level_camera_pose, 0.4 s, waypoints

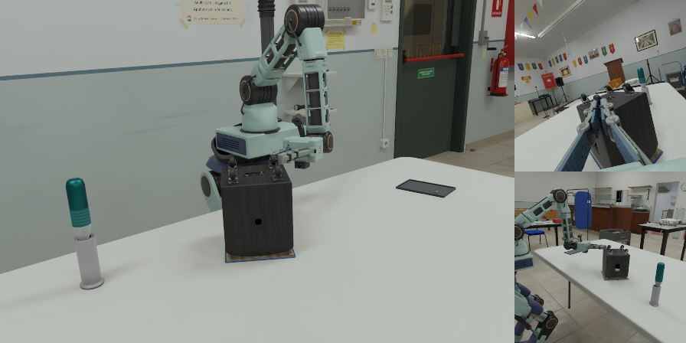R 40 271 1028, -47 -8 -88, -88 1 47, 5. Base. Camera 1216, -1 28 96, 100 5 0
R510568507453492412412501547005 B500500500

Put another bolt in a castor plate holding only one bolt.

R510568507453492412412501547020
